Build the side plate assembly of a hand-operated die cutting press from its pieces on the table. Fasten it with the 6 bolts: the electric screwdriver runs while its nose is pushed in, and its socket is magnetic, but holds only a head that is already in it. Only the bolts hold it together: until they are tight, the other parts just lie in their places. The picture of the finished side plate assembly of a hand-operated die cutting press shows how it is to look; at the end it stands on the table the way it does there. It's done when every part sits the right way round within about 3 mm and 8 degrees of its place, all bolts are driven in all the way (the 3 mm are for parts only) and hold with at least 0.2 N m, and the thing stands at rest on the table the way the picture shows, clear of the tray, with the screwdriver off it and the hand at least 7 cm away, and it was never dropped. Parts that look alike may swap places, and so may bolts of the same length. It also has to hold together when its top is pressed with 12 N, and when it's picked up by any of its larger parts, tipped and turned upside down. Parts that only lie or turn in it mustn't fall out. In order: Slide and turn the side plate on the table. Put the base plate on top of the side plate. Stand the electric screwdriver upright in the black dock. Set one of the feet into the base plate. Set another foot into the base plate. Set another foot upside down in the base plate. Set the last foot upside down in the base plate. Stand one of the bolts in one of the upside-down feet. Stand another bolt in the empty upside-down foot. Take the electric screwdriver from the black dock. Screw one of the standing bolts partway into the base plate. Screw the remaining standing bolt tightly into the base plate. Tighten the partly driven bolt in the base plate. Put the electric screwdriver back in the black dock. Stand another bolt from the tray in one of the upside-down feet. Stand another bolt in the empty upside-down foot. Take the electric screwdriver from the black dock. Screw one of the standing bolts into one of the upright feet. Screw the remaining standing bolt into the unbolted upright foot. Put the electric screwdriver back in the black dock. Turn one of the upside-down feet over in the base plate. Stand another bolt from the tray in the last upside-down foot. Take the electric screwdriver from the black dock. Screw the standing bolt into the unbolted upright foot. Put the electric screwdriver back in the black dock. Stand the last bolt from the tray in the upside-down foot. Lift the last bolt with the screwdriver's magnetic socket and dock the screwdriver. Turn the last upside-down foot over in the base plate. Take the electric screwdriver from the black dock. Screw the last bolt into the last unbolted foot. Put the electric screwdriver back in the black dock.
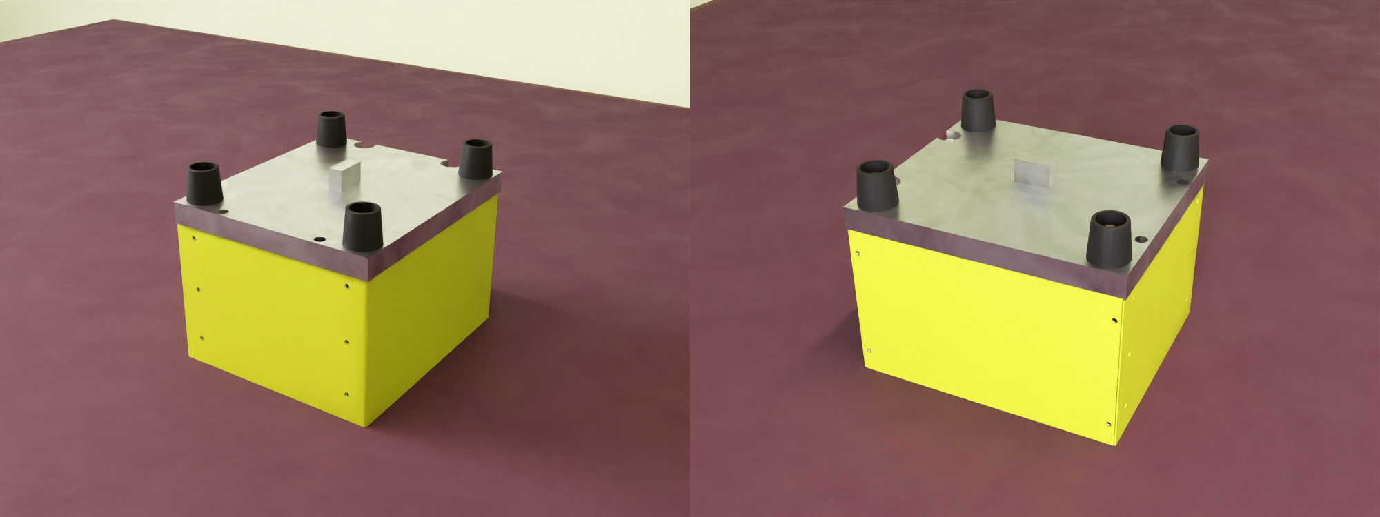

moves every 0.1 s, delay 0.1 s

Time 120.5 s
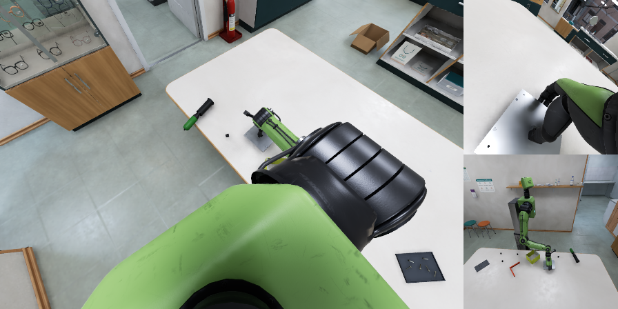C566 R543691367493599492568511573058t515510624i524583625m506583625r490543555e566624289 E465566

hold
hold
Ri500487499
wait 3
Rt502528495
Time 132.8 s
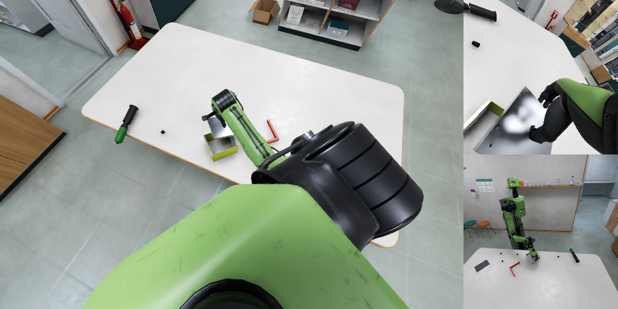C566 R488666367516599494462511592056t515511624i524584625m506581625r490543555e534630291 E465566

hold
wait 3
R501498500500500499500
R505497503500500498500
R511496506501500497500
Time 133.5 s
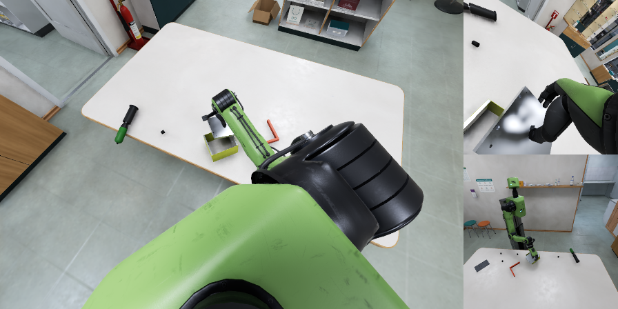C566 R489666367516599494462512592056t515511624i524584625m507581625r490543555e535630291 E465566

R519493512503501495500i498484499
R527490517504501494500
R533488519504501492500
R536487519504501492500
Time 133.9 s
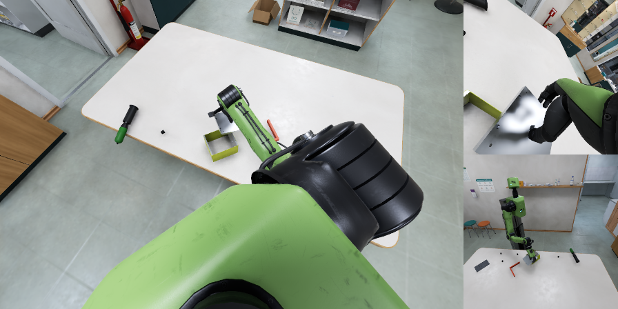C566 R498664373523597499464510593056t515511624i524584626m507581625r490543555e540629294 E465566

R535486518505502492500
R530486516504502493500
R522489512503501495500
R513492507502500496500
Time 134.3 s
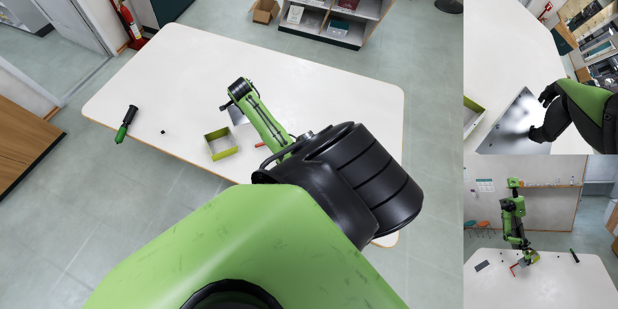C566 R512659381533594504467508594056t515511624i524584626m507581625r490543555e548625299 E465566

R506495503
hold
hold
R500498499
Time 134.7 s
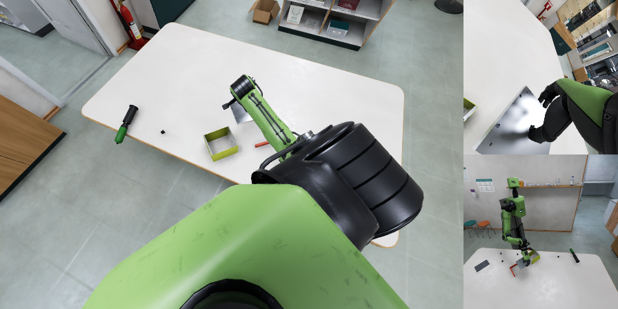C566 R515657383535593505467507594056t516511624i524584626m507581625r490543555e551624301 E465566

hold
B494500500
B481500500
B465500500
B452500500
